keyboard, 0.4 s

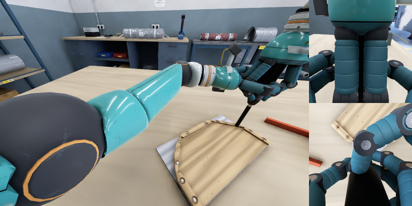R 294 153 251, -5 100 -4, -98 -4 21, 20, tips 0 -18 145, 12 19 147, -12 19 145. L 306 113 250, 98 1 -21, -21 0 -98, 28, tips 0 24 129, 12 -21 130, -12 -20 131. Base. Head 12 36. Camera 298, 0 59 81, 100 0 0

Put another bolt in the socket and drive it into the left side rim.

R> r2 x16 thumb 0 16 -11 index 0 -12 -7 middle 0 -13 -5 L> r1 x16 thumb 0 -2 -1 middle 0 1 -1
